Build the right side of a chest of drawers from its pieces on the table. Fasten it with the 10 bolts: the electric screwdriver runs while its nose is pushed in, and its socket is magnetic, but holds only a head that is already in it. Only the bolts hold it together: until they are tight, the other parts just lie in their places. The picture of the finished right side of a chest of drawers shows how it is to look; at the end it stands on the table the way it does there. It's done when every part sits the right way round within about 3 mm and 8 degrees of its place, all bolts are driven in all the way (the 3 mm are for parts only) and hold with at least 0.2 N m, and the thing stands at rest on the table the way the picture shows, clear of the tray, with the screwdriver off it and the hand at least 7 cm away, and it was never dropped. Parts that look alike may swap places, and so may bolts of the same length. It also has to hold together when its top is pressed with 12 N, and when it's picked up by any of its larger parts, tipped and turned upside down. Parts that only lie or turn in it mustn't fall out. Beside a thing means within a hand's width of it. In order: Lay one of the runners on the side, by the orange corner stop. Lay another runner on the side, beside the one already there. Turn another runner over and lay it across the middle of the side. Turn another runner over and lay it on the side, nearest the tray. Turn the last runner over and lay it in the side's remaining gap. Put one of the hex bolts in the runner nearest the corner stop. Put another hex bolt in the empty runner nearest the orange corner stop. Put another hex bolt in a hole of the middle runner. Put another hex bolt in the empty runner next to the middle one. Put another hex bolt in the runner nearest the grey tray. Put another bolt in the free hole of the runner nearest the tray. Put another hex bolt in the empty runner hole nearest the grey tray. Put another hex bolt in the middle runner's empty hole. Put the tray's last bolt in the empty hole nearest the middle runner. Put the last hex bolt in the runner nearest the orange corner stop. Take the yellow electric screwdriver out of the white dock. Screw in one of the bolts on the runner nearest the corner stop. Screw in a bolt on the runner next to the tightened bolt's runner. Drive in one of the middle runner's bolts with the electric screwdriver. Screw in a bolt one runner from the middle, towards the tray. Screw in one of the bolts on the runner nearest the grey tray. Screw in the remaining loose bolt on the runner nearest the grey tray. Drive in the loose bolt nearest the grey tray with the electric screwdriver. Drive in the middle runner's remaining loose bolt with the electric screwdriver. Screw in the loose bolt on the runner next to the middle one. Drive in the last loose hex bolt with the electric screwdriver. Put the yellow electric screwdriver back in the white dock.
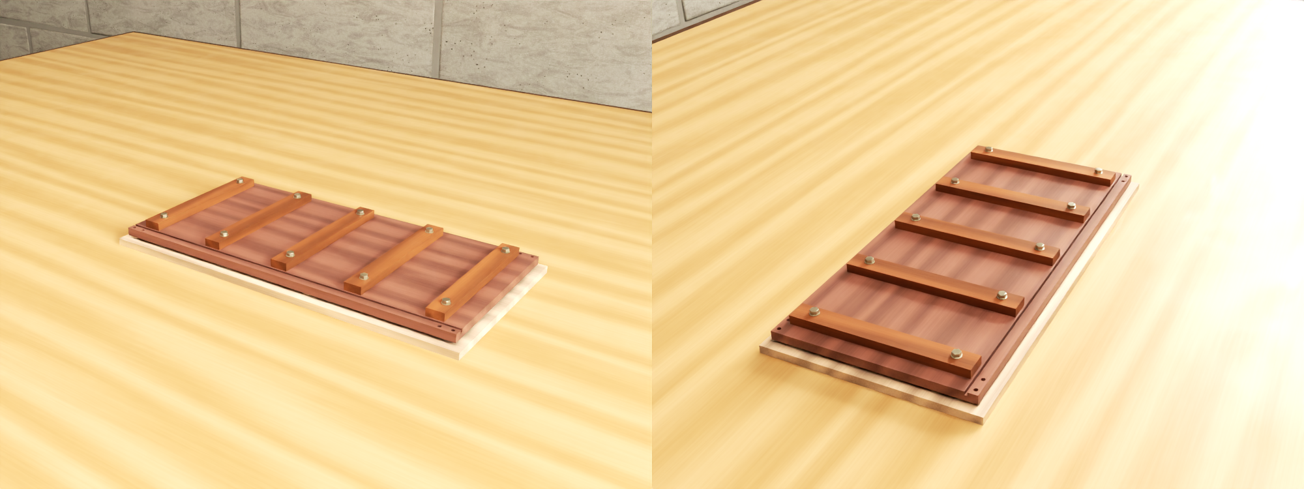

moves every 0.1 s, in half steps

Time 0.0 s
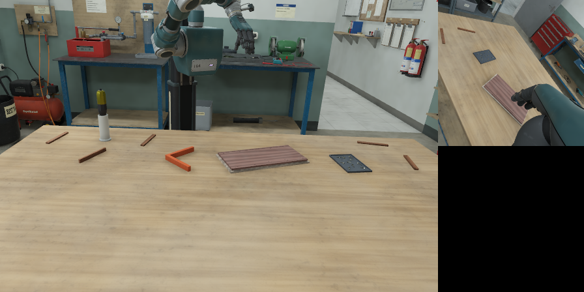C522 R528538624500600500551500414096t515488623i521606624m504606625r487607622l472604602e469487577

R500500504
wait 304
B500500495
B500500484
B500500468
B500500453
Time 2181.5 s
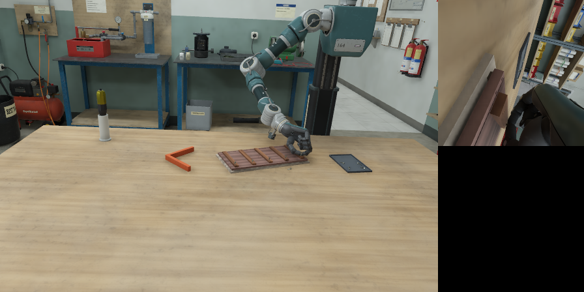C522 R582622536499546411600500499000t518539606i519552608m507543571r490541564l479540558e543563649

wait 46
R502496502
R502498502
hold
hold
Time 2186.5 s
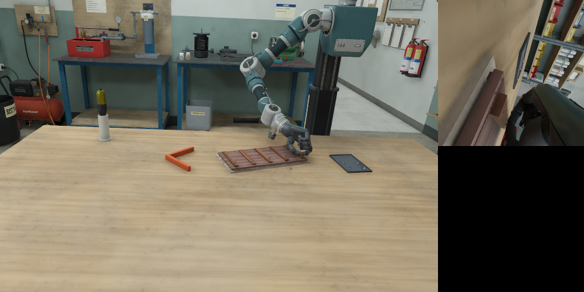C522 R582622536499546411600500499000t518539606i519552608m507543571r490541564l479540558e543563649

hold
hold
hold
hold
hold
hold
hold
hold
hold
hold
hold
hold
hold
hold
hold
hold
hold
hold
hold
hold
hold
hold
hold
hold
hold
hold
hold
hold
hold
hold
hold
hold
hold
hold
hold
hold
hold
hold
hold
hold
hold
hold
hold
hold
hold
hold
hold
hold
hold
hold
hold
hold
hold
hold
hold
R500500502
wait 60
Rt500499500i500501500
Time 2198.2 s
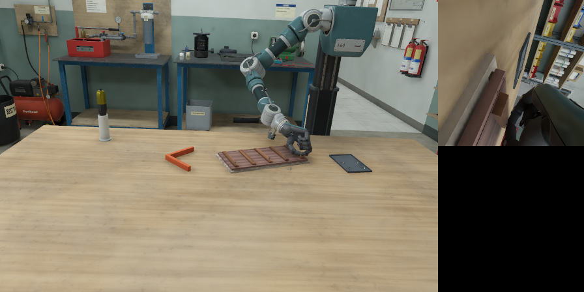C522 R582622536499546411600500499000t518539606i519552608m507543571r490541564l479540558e543563649

hold
Rt500498500i500502500
Rt500496500i499506500m500500501r500500501l500500501
Rt500497500i499506500m500500502r500500502
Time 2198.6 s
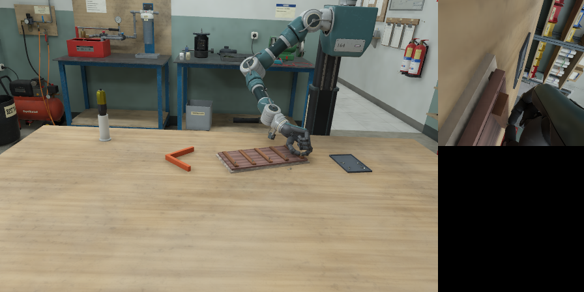C522 R582622536499546411600500499000t518537606i519554608m507543572r490541564l479540558e543563649

Rl500500502
hold
R502496500m499500501
R502494502
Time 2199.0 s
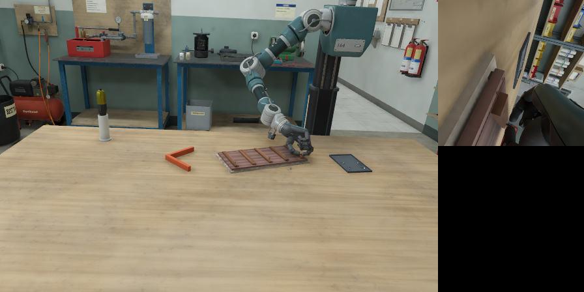C522 R582622536499546411600500499001t517535606i518559608m506543574r490541565l479540560e543563649

R502490502
R502488502l500499500
R502484502
R502484500
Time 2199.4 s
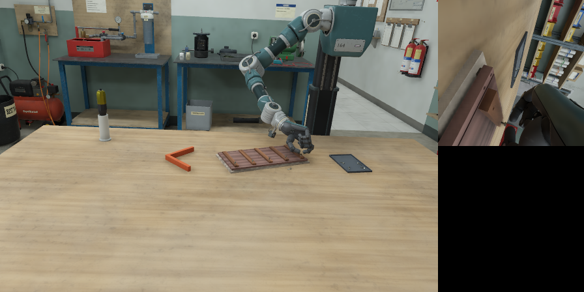C522 R582620536499546411600500499001t517535606i518559608m506543574r490541565l479539560e542562649

R502488502
hold
hold
hold
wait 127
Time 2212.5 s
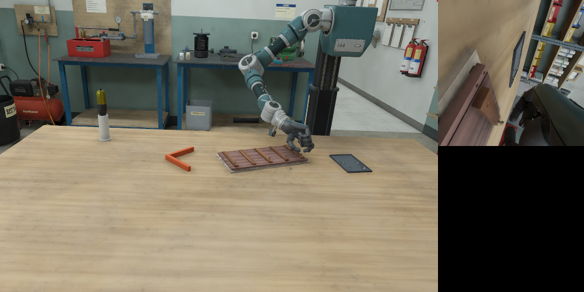C522 R582619536499546411600500499001t517535606i518559608m506543574r490541565l479539560e541561649

R504490500502504502500
R512472499506510502500
R518462499508518499500
R522466499510520497500
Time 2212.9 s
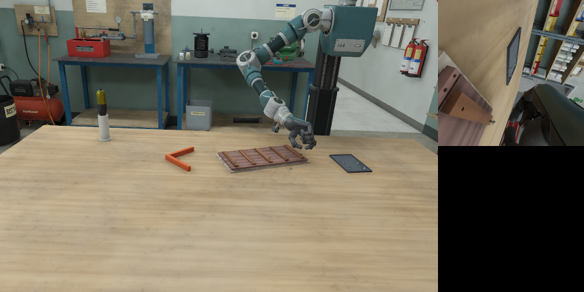C522 R583615535494549413600501493001t517535606i518559608m506543574r490541565l479539560e537555647

R526476498512520497500
R526480498512522497500
R522482501512524497500
R526486502516530495500
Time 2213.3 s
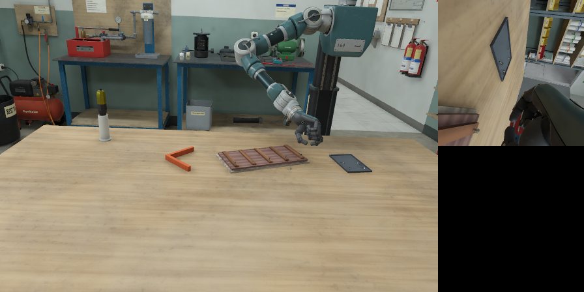C522 R587611535482556419597499477001t517535606i518559608m506543574r490541565l479539560e531540635

R534486500520538493500e508462439
R542490499523546490500
R546492499525550488500
R548492499525552486500
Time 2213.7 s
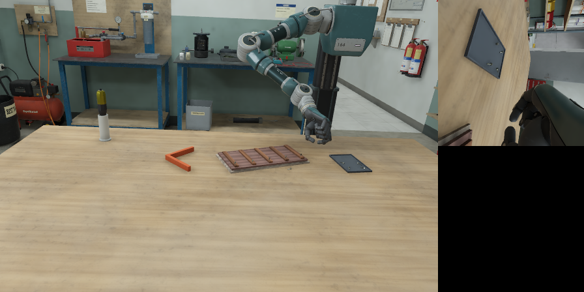C522 R593610535466567434588499453001t517535606i518559608m506543574r490541565l479539560e534536624

R548494497523554482500
R546496497521554481500
R544498495519554479500e543528453
R544498495514554477500
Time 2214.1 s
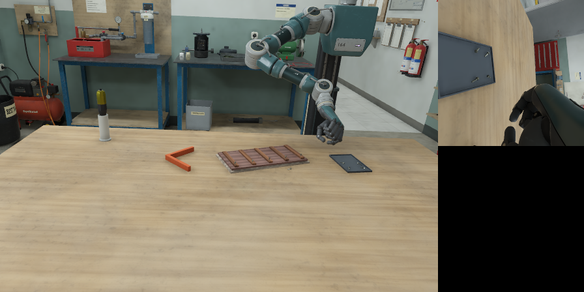C522 R602609535456582464562499421001t517535606i518559608m506543574r490541565l479539560e543541614

R544500495512554475500
R542504497510552475500
R540506497508552473500
R540508497504554474500t500501500i500499500
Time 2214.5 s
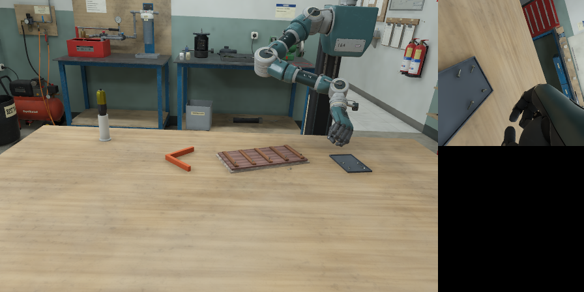C522 R611611535462592486529497404001t517535606i518559608m506543574r490541565l479539560e552549608

R540508497502554472500e547532481
R540510497500554472500
R538510497498554472500
R538514501494552474500
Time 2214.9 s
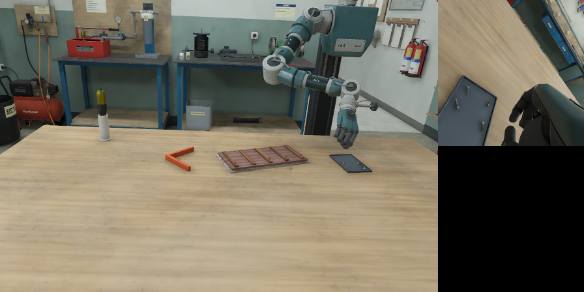C522 R619613535479598499490496401000t518536606i518558608m506543574r490541565l479539560e562556605

R538516501492552474500
R538518503490554475500
R538520501486554475500e550536505
R538526503484552477500
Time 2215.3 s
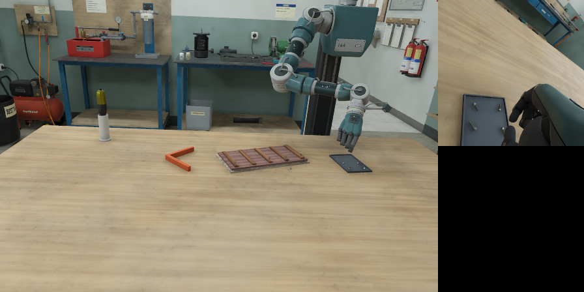C522 R627617535496600497454496411000t518536606i518558608m506543574r490541565l479539560e571564606

R538530503483550481500
R534534506485544485500
R526534504487532489500
R514528501493518492500
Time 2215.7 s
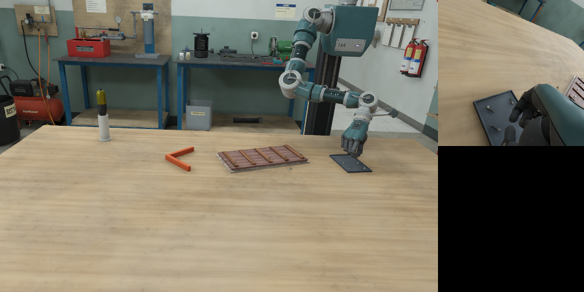C522 R634624535506599486429494430000t518536606i518558608m506543574r490541565l479539560e582571609

hold
R502502502498502500500
hold
hold
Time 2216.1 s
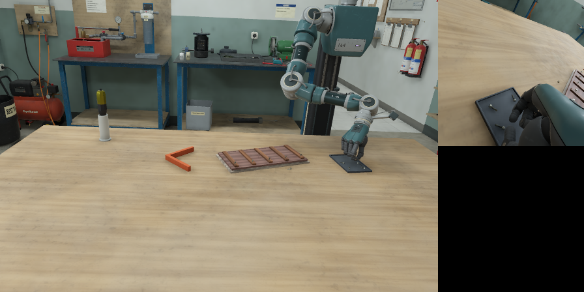C522 R634625535506599485426494433000t518536606i518558608m506543574r490541565l479539560e583572609

hold
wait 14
R502500500504498500500
R504500498510498499500
R504500496514498499500
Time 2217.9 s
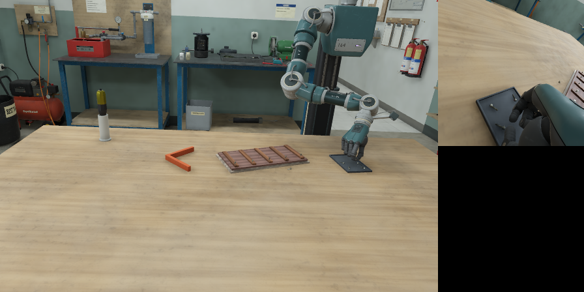C522 R634625535507599488427496432000t518536606i518558608m506543574r490541565l479539560e583571609

R506502498516498499500
R506502498516498499500
R504500496516498499500
R502500496516498499500e507488482
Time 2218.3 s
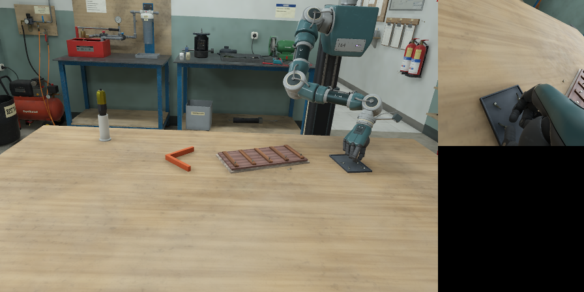C522 R635626534508600499428505431000t518536606i518558608m506543574r490541565l479539560e586570606

R502502498516498499500
R504504500512498499500
R504508500508498499500
R504508502
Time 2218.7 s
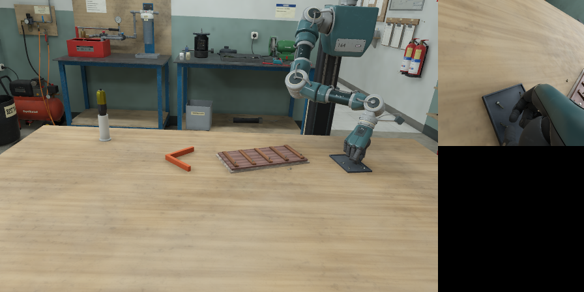C522 R636627534508599508429511430000t518536606i518558608m506543574r490541565l479539560e587569604

R502504502502500500500
hold
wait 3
R502500500
R502504500
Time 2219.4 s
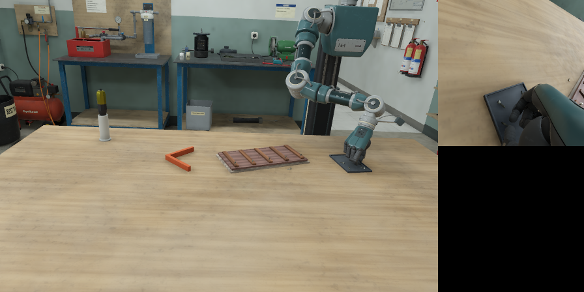C522 R636628534508599509429512431000t518536606i518558608m506543574r490541565l479539560e588569603

R500506502
R500508504
R500506502
R502506502
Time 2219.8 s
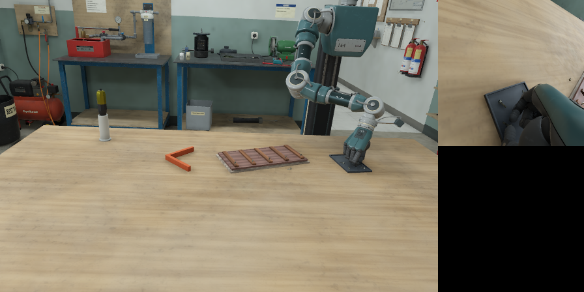C522 R635629534508599509429512431000t518536606i518558608m506543574r490541565l479539560e588569604

R502498502
hold
hold
hold
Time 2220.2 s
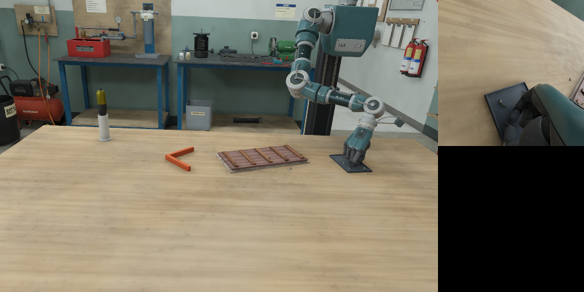C522 R636629534508599509429512431000t518536606i518558608m506543574r490541565l479539560e588569604

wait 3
R498500500
R496500496
R493500492
R493498492i500501500
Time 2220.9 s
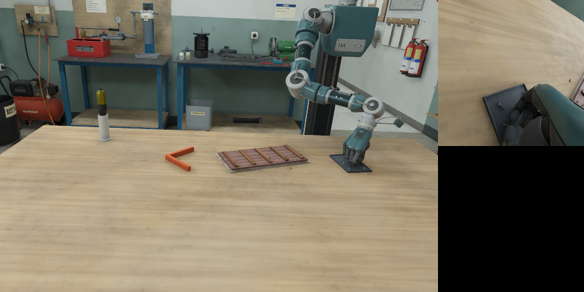C522 R634629533508599509429512431000t518536606i518557608m506543574r490541565l479539560e588569604

R493498492
R491498493
R494496494
R496490498
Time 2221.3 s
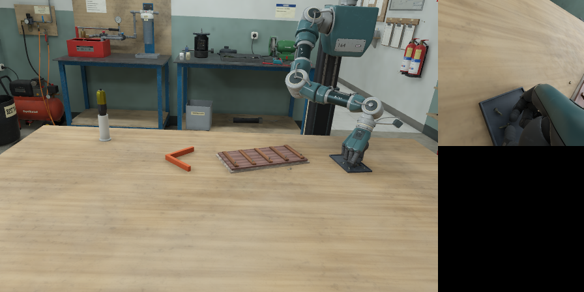C522 R633629531508599509429512431000t518536606i518558608m506543574r490541565l479539560e587568603

R500486502496500500500
R500484504492500501500
R501486508488500501500
R501488508486502501500
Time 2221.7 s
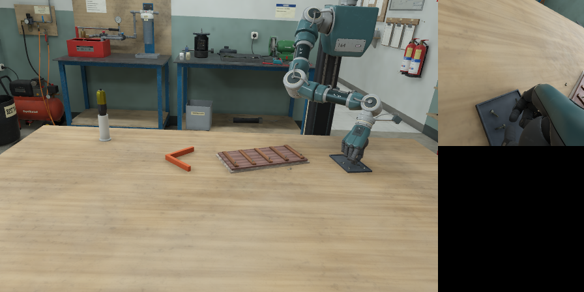C522 R632626531508600503429508430000t518536606i518558608m506543574r490541565l479539560e585568604

R499492508486502501500
R498494506486500501500
R500494506484500503500
R501494508484502503500
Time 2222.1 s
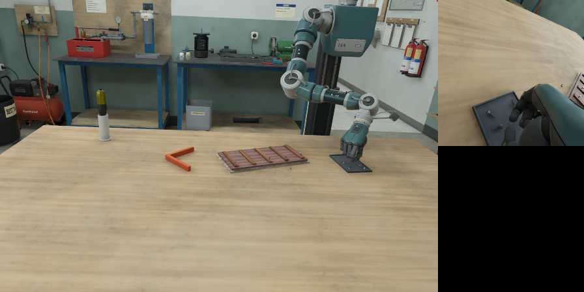C522 R632625532507599492428500430000t518536606i518558608m506543574r490541565l479539560e583570607

R501494508486502501500
R496494506488500501500
R498496504490500501500
R500498504
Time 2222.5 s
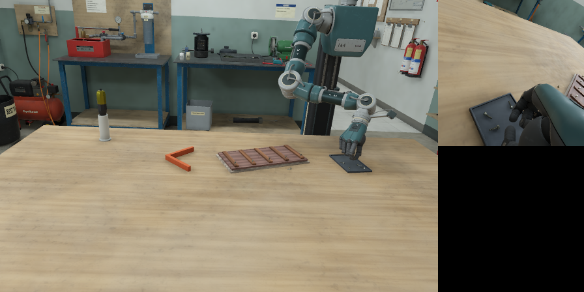C522 R631624532507599485428494431000t518536606i518558608m506543574r490541565l479539560e581571609

hold
hold
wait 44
R504500500500496500500
R506502500500490500500
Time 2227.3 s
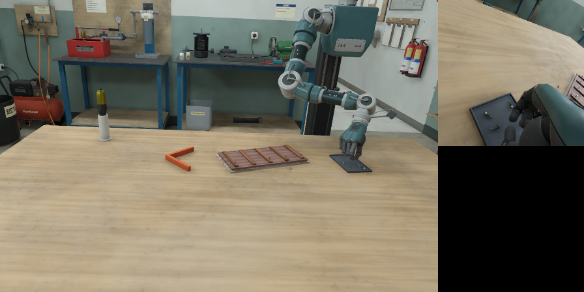C522 R632624533507599485429494430000t518536606i518558608m506543574r490541565l479539560e581571609

R506504498502486500500
R506504498502484500500
R506504498502484498500e488490495
R508504499502486498500
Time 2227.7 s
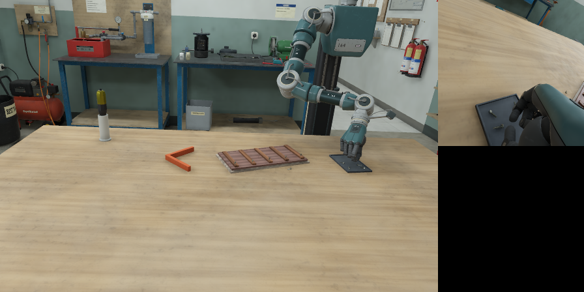C522 R632625532508599487435495424000t518536606i518558608m506543574r490541565l479539560e579570609

R508504497500486498500
R508504497500484500500
R506504498502484500500
R506502498502484498500
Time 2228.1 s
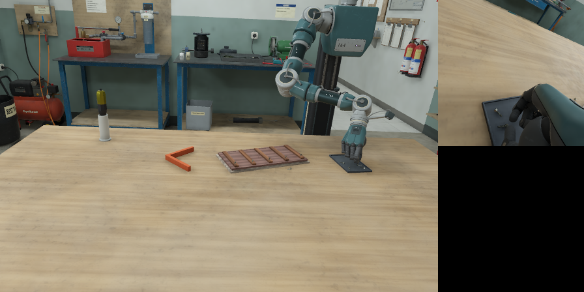C522 R634626531511599489445497417000t518536606i518558608m506543574r490541565l479539560e577569609

R506504498502486498500
R506506500500488498500
R504506500
R502502502500498500500
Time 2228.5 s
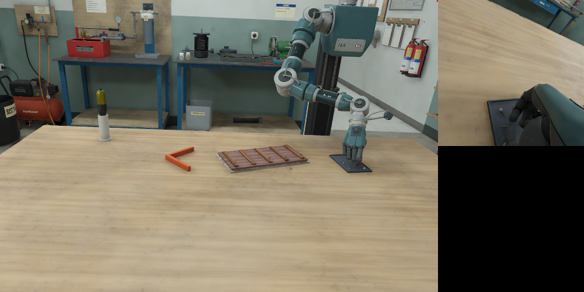C522 R635627531513599490451498413000t518536606i518558608m506543574r490541565l479539560e575568609

hold
hold
hold
R502500502
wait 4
R502502500
R502506500
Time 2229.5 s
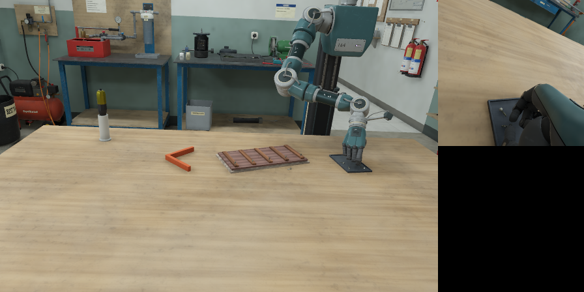C522 R635627531513599491451498413000t518536606i518558608m506543574r490541565l479539560e576568609

R502508500
R502510502
R502508502
R502506502
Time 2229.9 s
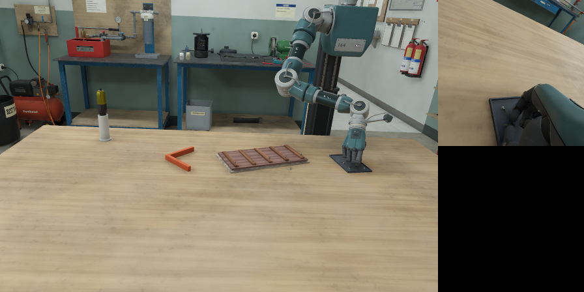C522 R635629530513599491451498413000t518536606i518558608m506543574r490541565l479539560e576569609

R502506500
R502506500
R500498502t500499501
R500498502
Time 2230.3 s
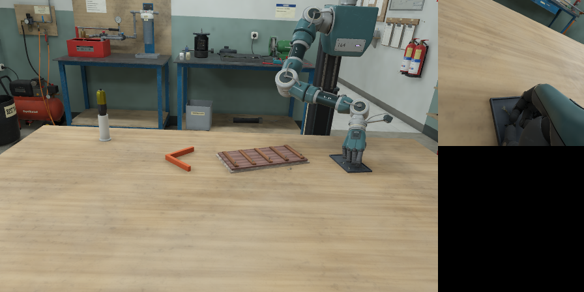C522 R635630530513599491451498413000t517537606i519558608m506543574r490541565l479539560e577569609

hold
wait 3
Rt500502500i500497500
Rt500504500i500495500
hold
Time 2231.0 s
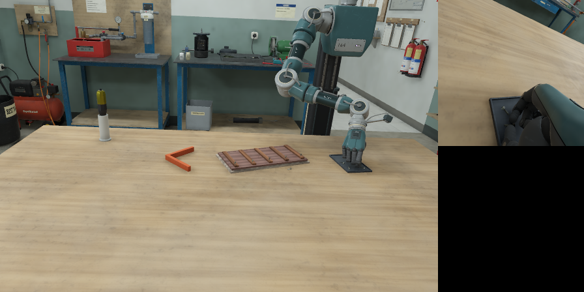C522 R635630530513599491451498413000t518538606i519556608m506543574r490541565l479539560e577569609

Rt500503500i501495500
Rt500503500
Rt500498500i500499500
Rt500501499i500499499m500500499r500500499l500501499
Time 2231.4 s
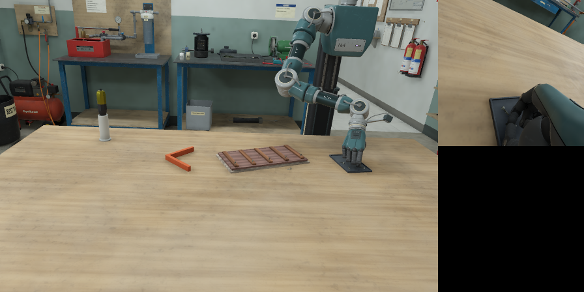C522 R635630530513599491451498413000t517540607i519553608m506543574r490541565l479539560e577569609

Rm500500497r500500498l501501498
Rt500502499i500498499r500500497l501500497
Rm500500497r500500497l500500497
Rm500500497r500500497
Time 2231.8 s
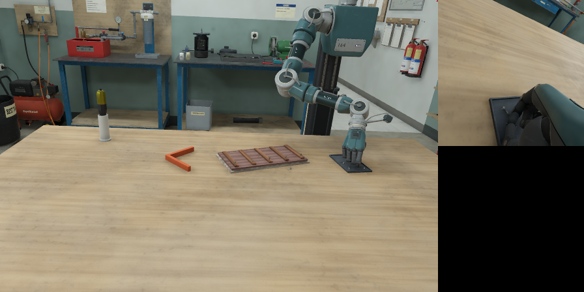C522 R635630530513599491451498413000t517539606i519552608m506543571r490541563l479539557e577569609

hold
Rl500501499
hold
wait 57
R502496500
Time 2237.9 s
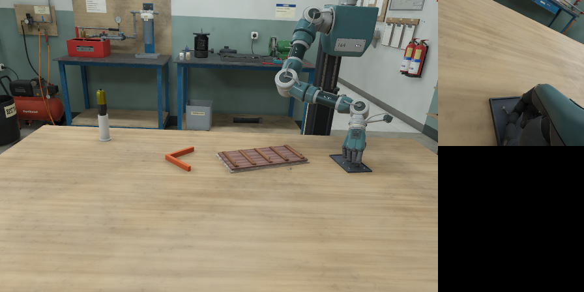C522 R635630530513599491451498413000t517539606i519552608m506543569r490541561l479540555e577569609

R500490500500498502500i500499500r500500501
R494472504502492506500m500500501l500499501
R483456509505482512500
R465446516509470519500m500500502r500500501
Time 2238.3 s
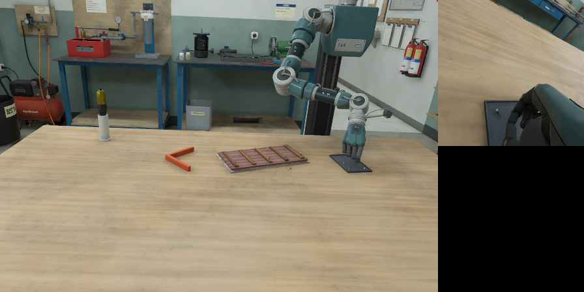C522 R633625531509599493456498410000t517540606i519553608m506543569r490541562l478540556e574567608

R450450525512458529500t500501500r500500501l500500501
R444458530510452533500
R442466532508448536500r500500501e436448500
R444474532507448538500m500500501
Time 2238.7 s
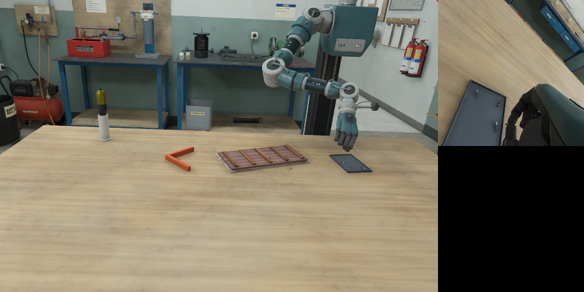C522 R621616536489599499487498401000t517540606i519553608m506543570r490541563l478540557e561558608

R444476532503450538500l501500501
R444484534498450536500
R442486536494450536500
R442490536492450537500
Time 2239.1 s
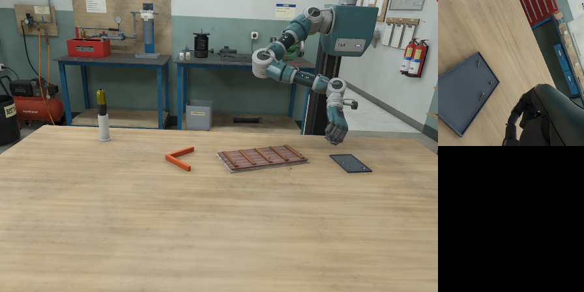C522 R607612543462592488527498404000t517540606i519553608m506543571r490541563l479540557e549550612

R442492536488450537500
R440496538486450535500
R437498540482450533500e440452558
R434500538480450529500
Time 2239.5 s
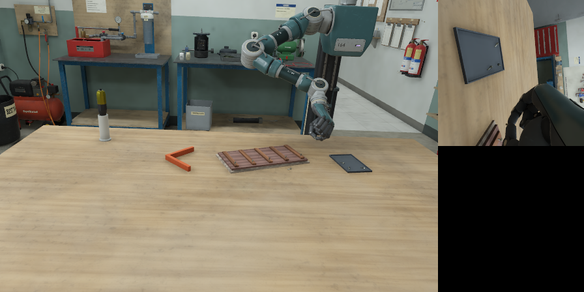C522 R594611549450578463559499419000t517540606i519553608m506543571r490541563l479540558e538542622

R434504536476450528500
R436510536474450528500
R438516538472450526500
R442520534473454520500
